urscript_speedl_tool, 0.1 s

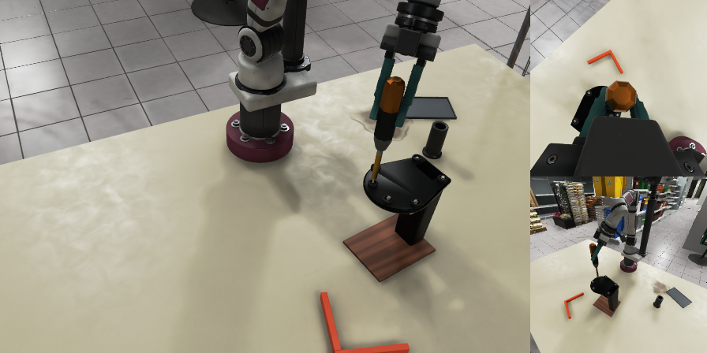R 209 513 679, -22 86 -45, -90 0 44, 30. Camera 871, 2 69 72, 100 -2 0

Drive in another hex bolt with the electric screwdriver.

speedl(in_tool([-0.005, 0.001, 0.006, 0.00, 0.00, 0.00]), a=5)
rq_move(255)
